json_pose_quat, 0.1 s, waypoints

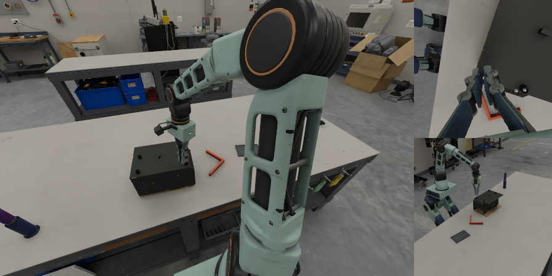R 452 62 205, -4 7 -100, 87 49 0, 5. Base. Camera 0 108 691, 72 -25 -65, -32 -95 0
{"arm": {"position": [0.452, 0.062, 0.205], "rotation": [0.034, -0.506, -0.862, -0.021], "gripper": 0.005}, "base": [0.000, 0.000, 0.000]}

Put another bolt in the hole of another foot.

{"arm": {"position": [0.455, 0.058, 0.202], "gripper": 0.000}, "base": [0.000, 0.001, 0.000]}
